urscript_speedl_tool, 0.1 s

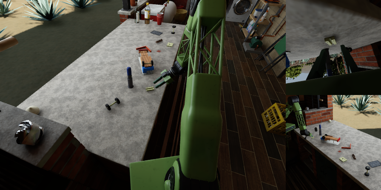R 95 694 729, -77 61 -18, 23 0 -97, 42. Base. Head -8 48. Camera 740, 0 74 67, 100 0 0

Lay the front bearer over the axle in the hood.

speedl(in_tool([0.020, 0.000, 0.015, 0.00, 0.00, 0.00]), a=5)
rq_move(151)
set_base([0.000, 0.000, 0.00])
set_head([0.00, 0.00])
